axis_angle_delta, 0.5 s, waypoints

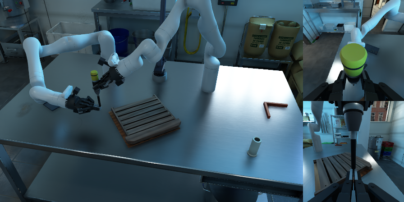R 521 -242 127, 0 99 -12, 100 0 0, 2. L 520 -209 270, 7 -80 -59, -100 -8 -1, 31. Camera 1415 218 914, -78 -15 -61, -19 98 0

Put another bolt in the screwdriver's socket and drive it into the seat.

right position: 0.0 0.1 0.1; rotation: 0.98 0.07 -0.17 0.2; gripper: 0.0
left position: 0.0 0.1 -1.3; rotation: -0.45 0.89 -0.11 0.5; gripper: 0.0
